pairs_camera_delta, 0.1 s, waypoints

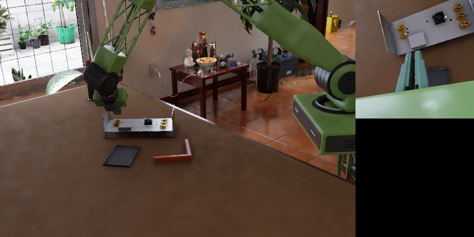R -225 -22 1614, 11 46 88, 99 1 -13, 5. Base. Camera 725, -4 -92 -39

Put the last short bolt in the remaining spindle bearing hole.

position x=+0 y=-29 z=+42 rotation rx=-15.6 ry=+3.4 rz=+3.8 grip=-1 | base forward=+0 left=+0 turn_left=+0.0
